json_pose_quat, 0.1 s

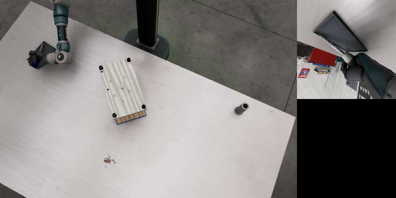R 593 -401 90, 19 -90 39, 40 -29 -87, 0, tips 35 64 102, 20 38 67, 6 37 67, -9 33 61, -22 32 59. Base. Camera 885 477 1310, -28 -13 -95, -44 90 1
{"arm": {"position": [0.593, -0.401, 0.090], "rotation": [0.224, 0.039, 0.552, -0.802], "gripper": 0.000, "thumb": [0.035, 0.064, 0.102], "index": [0.020, 0.038, 0.067], "middle": [0.006, 0.037, 0.067], "ring": [-0.009, 0.033, 0.061], "little": [-0.022, 0.032, 0.059]}, "base": [0.000, 0.000, 0.000]}

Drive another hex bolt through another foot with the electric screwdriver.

{"arm": {"position": [0.593, -0.402, 0.093], "rotation": [0.225, 0.039, 0.553, -0.801], "thumb": [0.035, 0.065, 0.101], "index": [0.020, 0.044, 0.056], "middle": [0.005, 0.045, 0.060], "ring": [-0.011, 0.043, 0.058], "little": [-0.021, 0.040, 0.047]}}
